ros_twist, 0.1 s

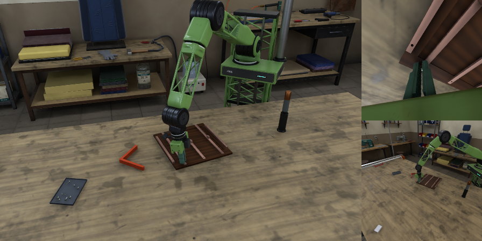R 969 -16 9, -1 14 -99, -99 -14 -1, 6. Base. Camera 1959 468 874, -77 -39 -50, -44 90 -1

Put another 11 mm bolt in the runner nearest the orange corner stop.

twist: {linear: {x: -0.007, y: -0.002, z: 0.000}, angular: {x: 0.02, y: 0.01, z: -1.37}}
gripper: {position: 0.000}
cmd_vel: {linear: {x: 0.000, y: 0.000}, angular: {z: 0.00}}
